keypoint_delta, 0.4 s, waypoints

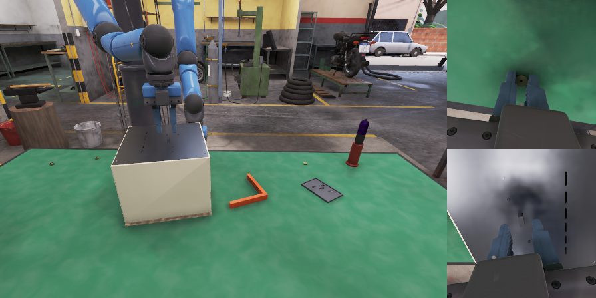R -160 248 605, 0 100 0, -98 0 -19, 30. L -112 475 862, 1 100 -1, -100 1 -1, 17. Base. Camera 492, 0 46 89, 100 -1 0

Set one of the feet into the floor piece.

R481496517508496516524502518 L502483500498498498489500499 B500500500
